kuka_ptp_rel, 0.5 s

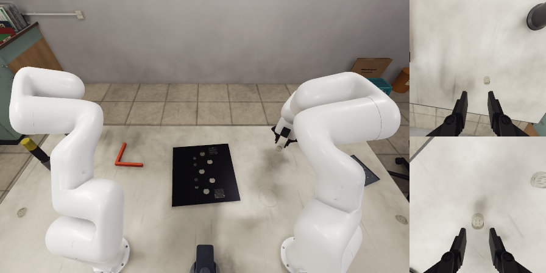R joints 42 25 -49 124 29 43 10, 542 -378 65, 0 0 -100, -58 -81 0, 39. L joints 9 39 -46 97 32 58 -35, 574 603 102, 0 0 -100, -22 98 0, 34. Camera -82 0 806, 66 0 -75, 0 -100 0

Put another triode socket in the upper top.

L: PTP_REL {A1 -4.65, A2 4.50, A3 2.90, A4 -2.66, A5 2.28, A6 -1.98, A7 -2.28}
L: GRIP(28.8)
